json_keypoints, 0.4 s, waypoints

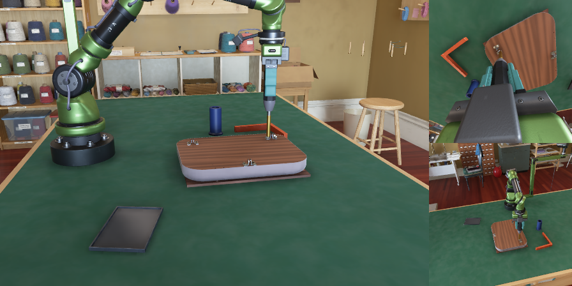R 513 -77 178, 0 0 -100, -25 -97 0, 32. Camera 200 -1078 375, 15 94 -32, 99 -16 -1
{"arm": {"points": [512.7, -76.5, 298.4, 519.7, -51.2, 178.5, 506.8, -101.9, 178.4]}}

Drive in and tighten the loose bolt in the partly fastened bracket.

{"arm": {"points": [513.3, -76.9, 297.2, 515.9, -66.4, 177.2, 510.7, -86.8, 177.2]}}
